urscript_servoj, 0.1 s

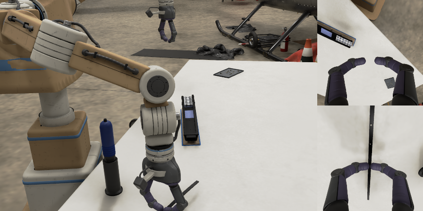R joints 88 59 -115 64 -65 10 -46, 382 -549 36, -1 0 -100, -81 59 1, 2, tips 0 -10 130, 0 8 131. L joints 126 23 -120 91 -74 31 90, 431 237 262, 0 0 -100, -44 90 0, 19, tips 0 18 129, 0 -17 131. Torso joints 490. Base. Camera 395 -1204 558, -1 93 -37, 100 -1 -6
servoj([1.5427, 1.0311, -2.0032, 1.1227, -1.1291, 0.1724, -0.8111]) # right
rq_move(252) # right
set_thumb([0.000, -0.010, 0.130]) # right
set_index([0.000, 0.008, 0.131]) # right
servoj([2.2003, 0.4000, -2.0957, 1.5844, -1.2998, 0.5446, 1.5691]) # left
rq_move(217) # left
set_thumb([0.000, 0.018, 0.129]) # left
set_index([0.000, -0.017, 0.131]) # left
set_torso([0.490])
set_base([0.000, 0.000, 0.0000])

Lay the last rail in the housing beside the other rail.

rq_move(255) # right
set_thumb([0.000, -0.009, 0.129]) # right
set_index([0.000, 0.005, 0.129]) # right
servoj([2.2001, 0.3992, -2.0960, 1.5833, -1.3003, 0.5451, 1.5695]) # left
set_thumb([0.000, 0.018, 0.130]) # left
set_index([0.000, -0.018, 0.130]) # left
set_base([0.000, 0.000, 0.0002])
